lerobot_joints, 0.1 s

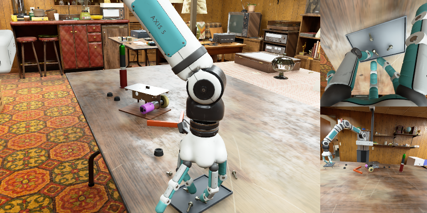R joints 41 64 77 0 39 15, 527 -411 38, 0 0 -100, 56 -83 0, 18, tips 0 -17 146, 113 -36 129, 10 13 147, -10 14 146, -112 -37 129. Torso joints 755. Base. Camera 230 -858 437, 38 86 -35, 92 -40 0
{"j1.pos": 41.3, "j2.pos": 64.4, "j3.pos": 76.6, "j4.pos": -0.4, "j5.pos": 38.8, "j6.pos": 14.7, "grip.pos": 11, "thumb_x.pos": 0.0, "thumb_y.pos": -16.7, "thumb_z.pos": 146.3, "index_x.pos": 112.8, "index_y.pos": -36.5, "index_z.pos": 129.3, "middle_x.pos": 10.1, "middle_y.pos": 13.4, "middle_z.pos": 146.9, "ring_x.pos": -9.9, "ring_y.pos": 13.9, "ring_z.pos": 146.4, "little_x.pos": -112.3, "little_y.pos": -36.8, "little_z.pos": 129.5, "t1.pos": 755.0, "forward.pos": 0.0, "left.pos": 0.0, "turn_left.pos": 0.0}

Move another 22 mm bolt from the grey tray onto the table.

{"j1.pos": 40.6, "j2.pos": 65.4, "j3.pos": 77.0, "j4.pos": -0.4, "j5.pos": 37.5, "j6.pos": 13.9, "grip.pos": 11, "thumb_x.pos": 0.0, "thumb_y.pos": -16.8, "thumb_z.pos": 147.1, "index_x.pos": 113.1, "index_y.pos": -36.5, "index_z.pos": 129.1, "middle_x.pos": 10.2, "middle_y.pos": 13.5, "middle_z.pos": 146.9, "ring_x.pos": -10.0, "ring_y.pos": 14.3, "ring_z.pos": 147.2, "little_x.pos": -112.5, "little_y.pos": -36.9, "little_z.pos": 129.2, "t1.pos": 755.0, "forward.pos": 0.0, "left.pos": 0.0, "turn_left.pos": 0.0}
